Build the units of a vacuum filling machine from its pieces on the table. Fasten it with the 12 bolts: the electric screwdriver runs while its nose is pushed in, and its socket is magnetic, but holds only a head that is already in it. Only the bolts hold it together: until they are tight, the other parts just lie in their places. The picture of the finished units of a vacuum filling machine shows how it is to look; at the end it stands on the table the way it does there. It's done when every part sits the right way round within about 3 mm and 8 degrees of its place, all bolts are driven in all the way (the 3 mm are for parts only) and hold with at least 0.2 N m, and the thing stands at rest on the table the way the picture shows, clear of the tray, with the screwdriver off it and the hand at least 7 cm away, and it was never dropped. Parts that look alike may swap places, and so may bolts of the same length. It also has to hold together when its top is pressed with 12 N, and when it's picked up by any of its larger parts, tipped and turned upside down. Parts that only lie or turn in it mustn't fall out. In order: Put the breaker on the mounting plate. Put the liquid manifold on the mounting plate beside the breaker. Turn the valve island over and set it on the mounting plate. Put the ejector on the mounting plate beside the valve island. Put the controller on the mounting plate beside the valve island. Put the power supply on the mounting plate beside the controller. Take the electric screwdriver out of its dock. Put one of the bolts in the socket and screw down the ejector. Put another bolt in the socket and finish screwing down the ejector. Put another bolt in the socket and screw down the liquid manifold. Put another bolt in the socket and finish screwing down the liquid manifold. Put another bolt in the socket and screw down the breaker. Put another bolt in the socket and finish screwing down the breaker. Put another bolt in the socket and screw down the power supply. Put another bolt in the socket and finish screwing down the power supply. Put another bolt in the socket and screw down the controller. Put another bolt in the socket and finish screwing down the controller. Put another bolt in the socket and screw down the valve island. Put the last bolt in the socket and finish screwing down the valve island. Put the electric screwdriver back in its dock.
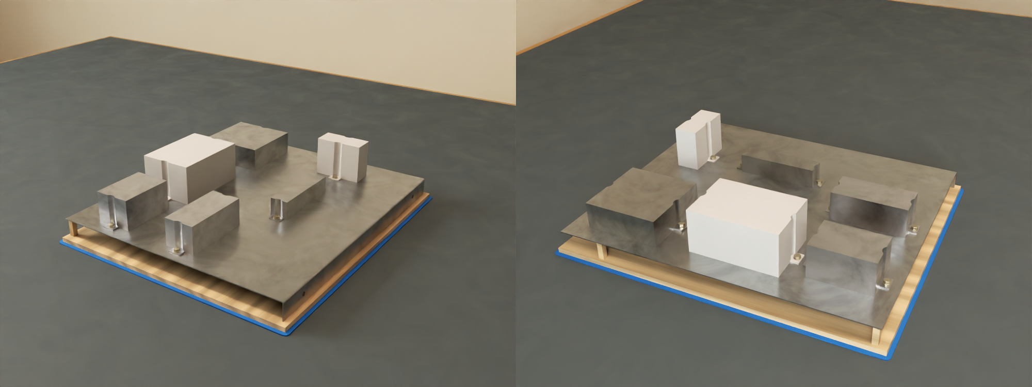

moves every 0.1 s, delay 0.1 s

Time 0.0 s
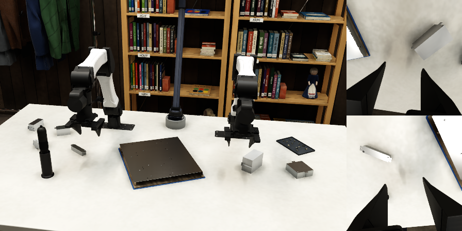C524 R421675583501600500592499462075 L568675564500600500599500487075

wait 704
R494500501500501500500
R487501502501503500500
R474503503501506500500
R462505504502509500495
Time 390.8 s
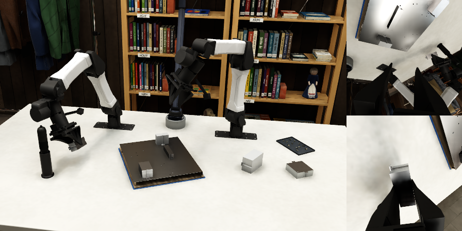C524 R414684577545587477585451480030 L506645598442581503430453446049

R558486494503497489500 L516498528491518503500
R557486497504497489500 L513501525492516503500
R559486499505497489500 L505507518494511502500
R559485502506497489500 L497512509
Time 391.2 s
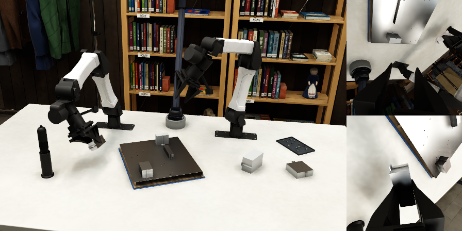C524 R435680575555582483579442482030 L512645608440580507423445468049

R558483505506496489500 L494511503
R558482509507496489500 L495507501
R558481511507496489500 L497503500
R558480514508496489500
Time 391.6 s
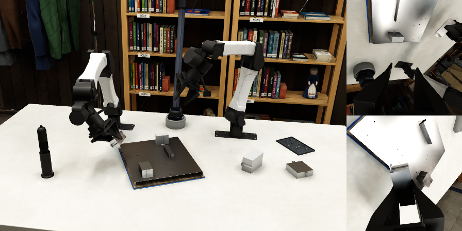C524 R456675577565576493574435481030 L510648610440580507422444471049

R557479518509496489500
R556478521510496490500
R554479523511495491500
R553480525512494491500
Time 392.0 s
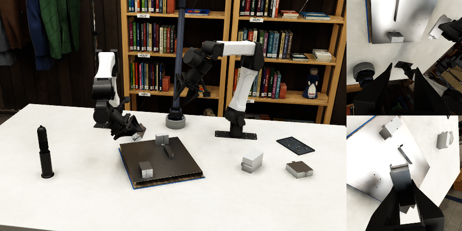C524 R476669584573569505568430478030 L510648610440580507422444471049

R551479527512494491500
R549479530513494492500
R547479532514494493500
R544479533513494493500
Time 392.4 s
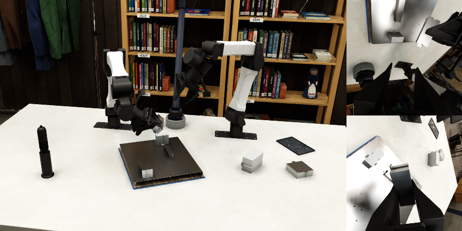C524 R494663594577561520564428473030 L510648610440580507422444471049

R536481530512495494500
R527484525510496495500
R518487517507498496500
R511490510505499497500
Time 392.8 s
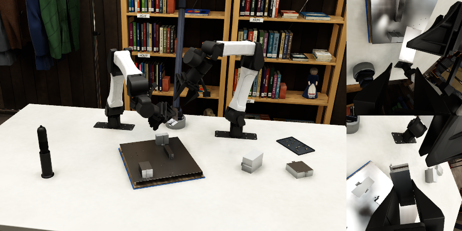C524 R506659604577555533563429469030 L510648610440580507422444471049

R506492505
hold
R502494502
hold
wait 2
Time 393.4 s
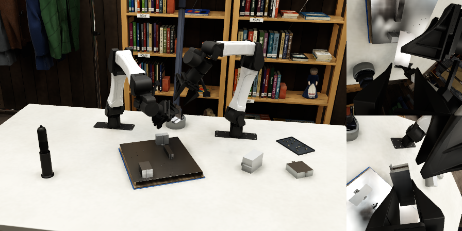C524 R507658606577554534563430468030 L510648610440580507422445471049

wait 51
L500501500
L500502500
L499504499499500501500
L498507499499501502500
L497511500
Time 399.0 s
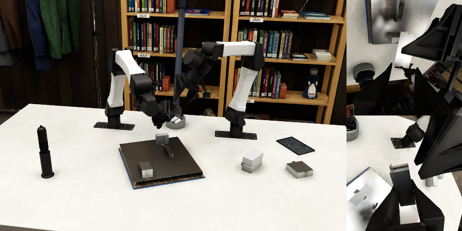C524 R507658606577554534563430468030 L509650609440579507423444471049

L495512501500501502500
L494512501
L492511501
L492510501
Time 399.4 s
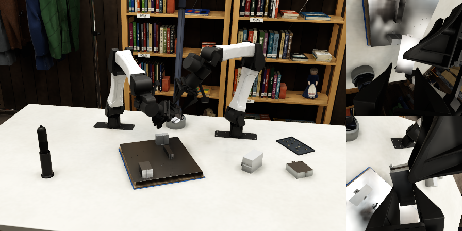C524 R507658606577554534563430468030 L507654610438578507423442472049

L493508500
L495506500
L496504500
L497502500
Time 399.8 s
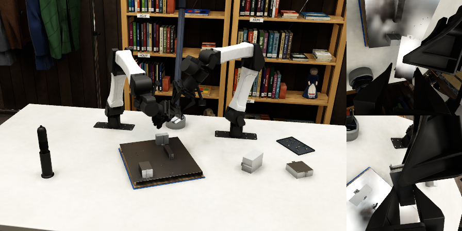C524 R507658606577554534563430468030 L505657610438578508423442472049

L498501500
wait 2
L500500500500500500460
L500500500500500500460
L500500500500500500460
hold
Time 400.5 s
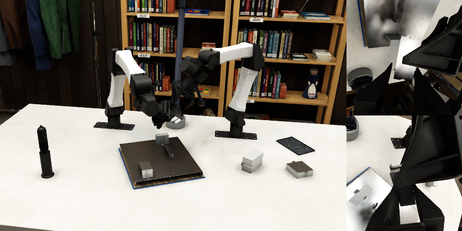C524 R507658606577554534563430468030 L505657610438578508423442472049

hold
L500500500500500500490
L500500500500500500490
L500500500500500500490
R502494501
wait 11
R502495501502500498500 L499500500
R501498500501500499516 L498498499499500501500
R500499500 L498497498
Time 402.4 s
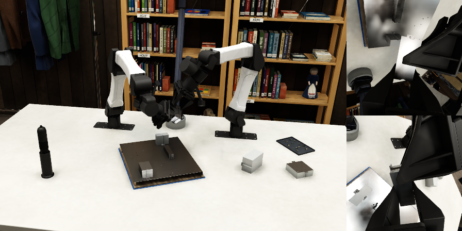C524 R507658606577554534563430468030 L505657610438578507423442472033

R500500500501500500500 L497497498
L497496498
hold
L496496498498501502500
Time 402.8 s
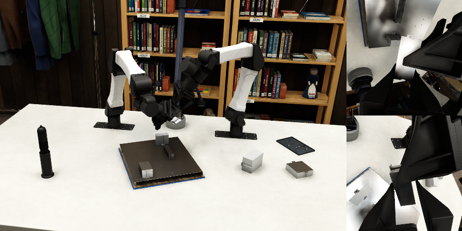C524 R507658606577554534564430468046 L505657610439579508423443471033

hold
R500499501500500500500
hold
R500500500
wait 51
R498498499
R495496497 L497497498499500502500
R490492495
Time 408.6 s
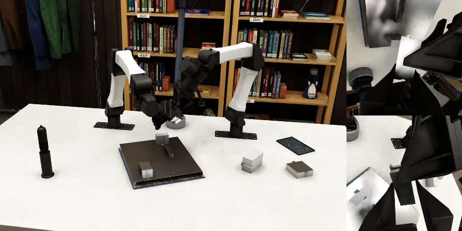C524 R507658606577554534564430468046 L505657610439579508423443471033

R484489493
R477492492497500501500 L495498493497500500500
R471499491493500504500 L493499486496499497500
R465508490489500508500 L490502475494498493500
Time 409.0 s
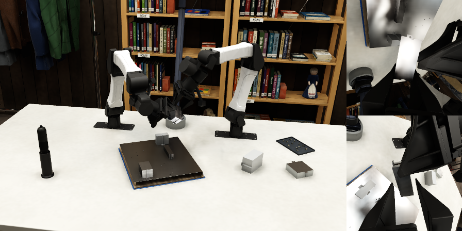C524 R500655603576555533564430469046 L505658609441580507422445471033

R461515491486499511500 L487505465492497490500
R458518493486499513500 L486509457491496486500
R455519495486498514500 L486512453490496484500
R454519497487497515500 L487515451490497483500
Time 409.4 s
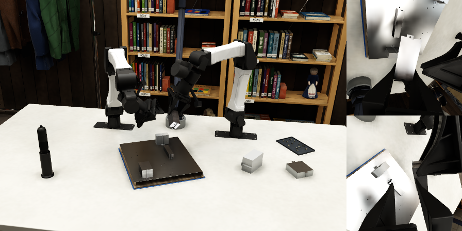C524 R486660599567570522574435481046 L502661597455589498415456470033

R454518498488497515500 L488517452490497483500
R453517499489497516500 L490519453490498482500
R453517500490496516500 L493521454491498481500
R451516502491496517500 L495523455491499481500
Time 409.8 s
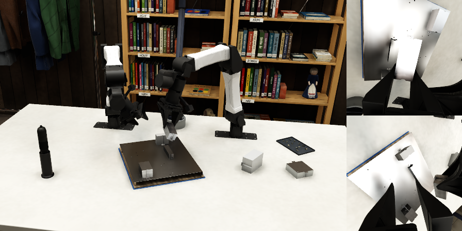C524 R469667598551585512586449494046 L499669580478597487408475471033

R449513504492495517500 L497525457491500481500
R448510505493495518500 L498527462492500482500
R447509507494494518500 L499529467493500483500
R447507509496494518500 L499528476494501488500
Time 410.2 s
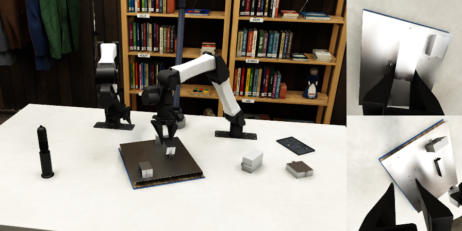C524 R450672599530595505595470503046 L498679565502598478404496471033

R448506511497494518500 L499526485
R455504511498495516500 L499520492
R463502511499496513500 L499515496
R473501509500497509500 L500509497
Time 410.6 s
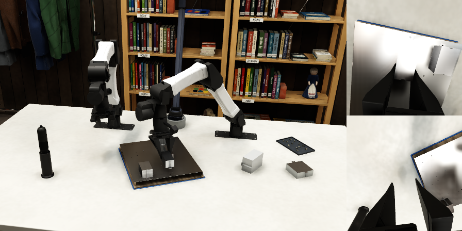C524 R432674603508600503599491511046 L497689561509597476404502472033

R483500506500498505500 L501505497
R491500503 L500502497
hold
L500498496
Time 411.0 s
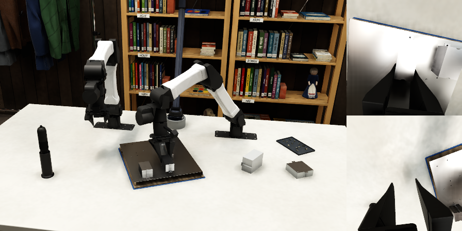C524 R426674605502600503599497513046 L497692562509597476404502472033

hold
R499500499499500501500
hold
hold
R500500500
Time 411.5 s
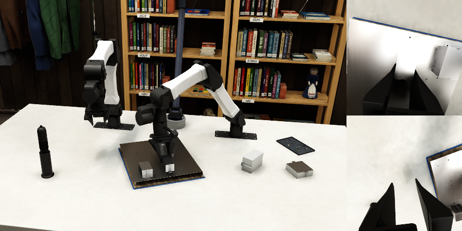C524 R426674605502600503599498513046 L497692562509597476404502472033

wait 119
L500498497
L500500497
L500501497498500500500
L499502497498500501500
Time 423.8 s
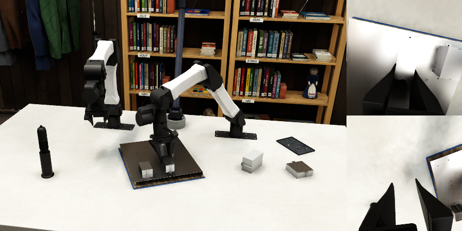C524 R426674605502600503599498513046 L497692562509597476404502473033

L499502497
L499501497
L500500496
L499499497
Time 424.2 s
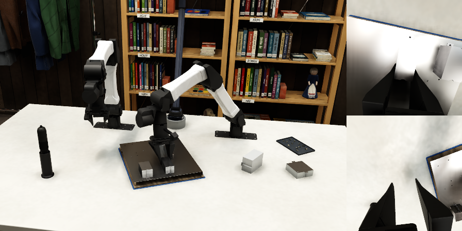C524 R426674605502600503599498513046 L497694562508597476404502472033

L499499498
L500499499498498500500
L500500500499497500500
L500500500500498500500
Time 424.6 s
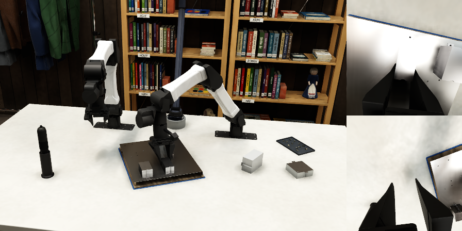C524 R426674605502600503599498513046 L497694562509597476404501472033

L500500500500500500500
L501501501501502501500
L501501501501503501500
L501502503502504500500
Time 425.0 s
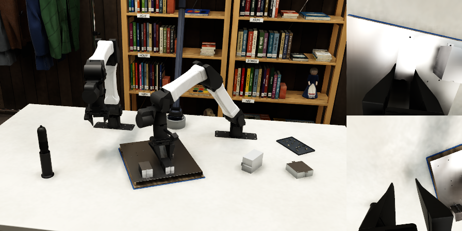C524 R426674605502600503599498513046 L497694562508597476404501473033

L500502503
L499502504502501499500
L499502504502499499500
L500502503501498499500
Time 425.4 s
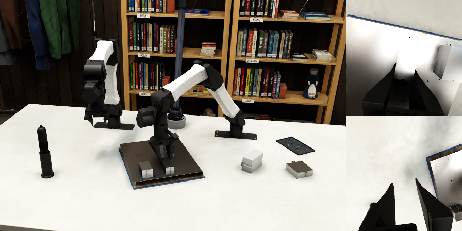C524 R426674605502600503599498513046 L497695562508597476404501473033

L500502502
L501501501501500500500
L501501500
L500502501501501500500
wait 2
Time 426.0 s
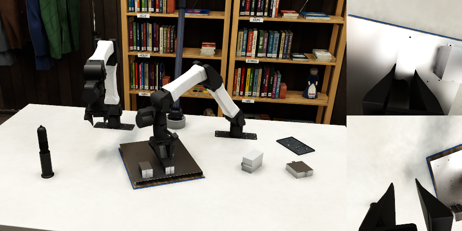C524 R426674605502600503599498513046 L497695562508597476404501472033

hold
L500501501
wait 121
L500501501500501500514
L500500500500500500509
L501499499
L500498499499500500500
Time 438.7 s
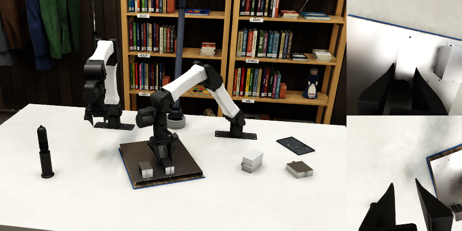C524 R426674605502600503599498513046 L497694562508597476404501472042

hold
hold
L500500500500500500500
hold
L500499499
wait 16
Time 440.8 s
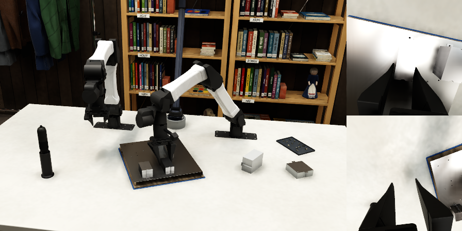C524 R426674605502600503599498513046 L497694562508597475404501472042

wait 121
L500499501
L500497502
L500493503
L499487504
L499482505
L499476506
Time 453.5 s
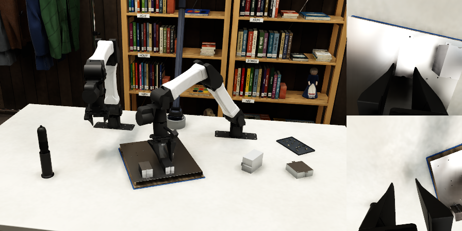C524 R426674605502600503599498513046 L497690563508597475404501473042

L502471505500498500500
L509469499501494501500
L518473493501489502505
L526482490501484503500
